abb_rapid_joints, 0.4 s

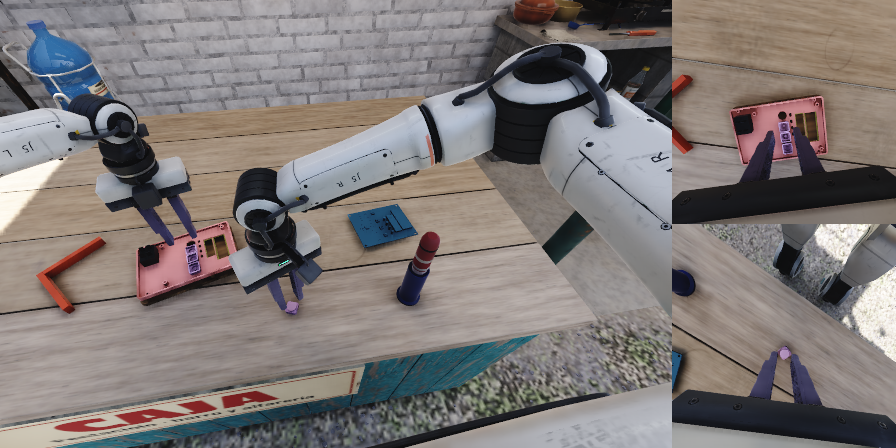R joints 94 5 -112 92 -87 68 -117, 404 23 51, 0 -1 -100, -38 92 -1, 25. L joints 91 31 -104 67 -84 77 49, 574 232 85, 0 0 -100, 24 -97 0, 34. Torso joints 345. Base. Camera 146 -15 551, 64 -13 -76, -20 -98 0
T_ROB_R: MoveAbsJ [93.7,5.4,-112.4,91.7,-86.6,68.1,-117.4], vmax, fine, tool0;
T_ROB_R: g_MoveTo 24.5;
T_ROB_L: MoveAbsJ [90.5,31.2,-104.2,67.5,-84.2,77.4,49.3], vmax, fine, tool0;
T_ROB_L: g_MoveTo 34.2;
Set_torso [345.1];
Set_base [0.0,0.0,0.0];

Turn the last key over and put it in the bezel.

T_ROB_R: MoveAbsJ [90.7,4.3,-114.3,90.2,-89.1,65.9,-116.3], vmax, fine, tool0;
